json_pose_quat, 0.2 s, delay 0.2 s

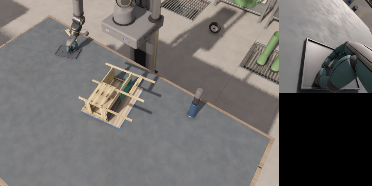R 367 -189 0, 1 8 -100, 99 -15 0, 4, tips 15 28 90, 15 51 92, 5 37 62. Base. Camera 1042 854 1138, -48 -35 -81, -60 80 1
{"arm": {"position": [0.367, -0.189, 0.000], "rotation": [0.027, -0.757, -0.652, -0.033], "gripper": 0.004, "thumb": [0.015, 0.028, 0.090], "index": [0.015, 0.051, 0.092], "middle": [0.005, 0.037, 0.062]}, "base": [0.000, 0.000, 0.000]}

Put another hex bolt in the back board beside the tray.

{"arm": {"position": [0.366, -0.188, -0.001], "rotation": [0.028, -0.757, -0.652, -0.033], "gripper": 0.000, "thumb": [0.016, 0.034, 0.087], "index": [0.016, 0.045, 0.089], "middle": [0.005, 0.037, 0.058]}}
